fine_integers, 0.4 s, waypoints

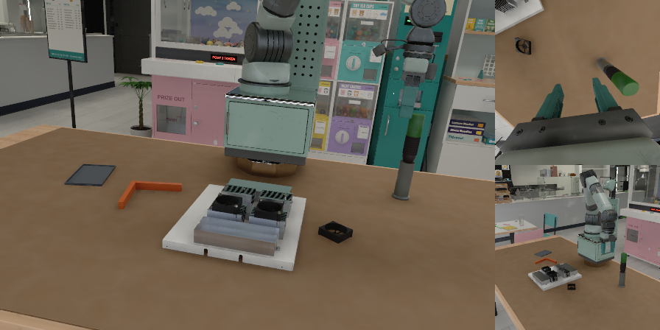R 201 347 260, 0 -1 -100, -98 18 0, 56. Camera 1210 152 428, -93 -17 -33, -20 98 7
20104,34689,26012,20119,-24095,80,5601

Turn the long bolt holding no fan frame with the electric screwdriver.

10537,39578,27588,22314,-22062,70,5601
